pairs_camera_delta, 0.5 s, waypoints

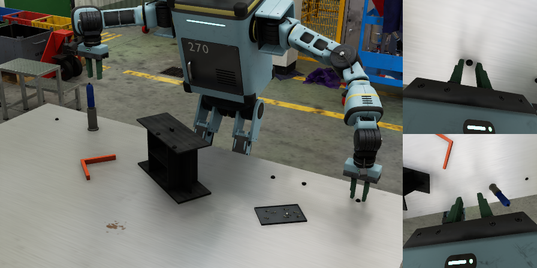R -405 -224 2048, -1 91 42, -87 -22 45, 34. L 525 207 1796, -1 90 43, -86 -22 45, 28. Base. Camera 966, 1 -91 -42

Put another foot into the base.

R: position x=+0 y=+0 z=+0 | L: position x=+0 y=+10 z=+4 rotation rx=-0.2 ry=+0.1 rz=-0.2 | base forward=+0 left=+0 turn_left=+0.0
